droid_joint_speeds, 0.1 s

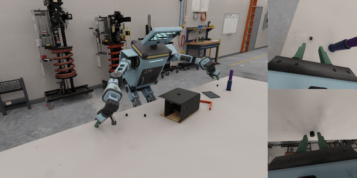R joints 101 52 -83 25 -119 97 -56, 425 -727 25, -53 -31 -79, 50 -87 0, 33. L joints 76 71 -49 108 -139 111 114, 456 558 103, 0 64 -77, 100 0 0, 45. Torso joints 363. Base. Camera 1370 -1034 624, -79 50 -35, 55 83 -4

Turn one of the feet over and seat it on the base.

[-0.06, 0.03, 0.01, 0.06, 0.02, -0.02, 0.04, 0.70, 0.00, 0.00, 0.00, 0.01, 0.00, 0.00, 0.01, 0.59, 0.000, 0.000, 0.000, 0.00]
